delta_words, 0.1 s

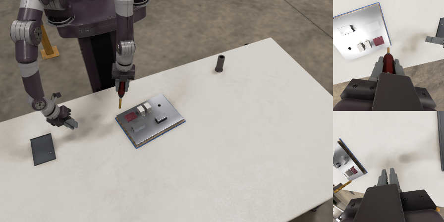R -415 1120 771, 44 89 9, -88 45 -13, 11. L -186 976 877, -17 98 -9, -98 -17 -10, 30. Base. Camera 1193, 1 79 61, 100 -2 0

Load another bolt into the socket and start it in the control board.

R left 29 down 3 near 43 tipnear 12 ccw 18 tipleft 3 open 3 L right 4 down 1 near 28 tipaway 1 cw 6 tipright 5 close 30 B500500500
